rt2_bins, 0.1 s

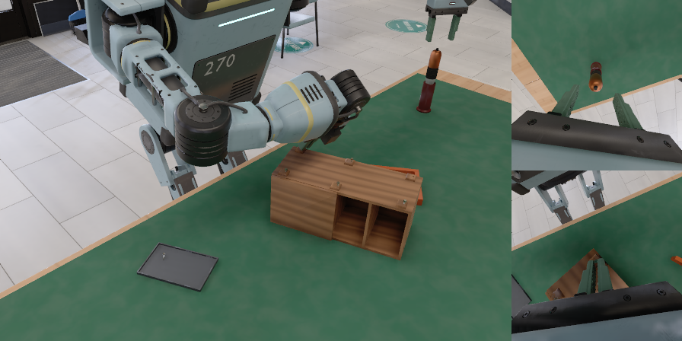R 345 4 166, -54 8 -84, 17 99 -1, 6. L 313 656 254, 0 0 -100, -57 -82 0, 62. Base. Camera 945 -726 752, -59 56 -58, 69 72 -1

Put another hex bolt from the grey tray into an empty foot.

0 128 128 127 128 128 128 255 128 128 128 128 128 128 111 128 128 128
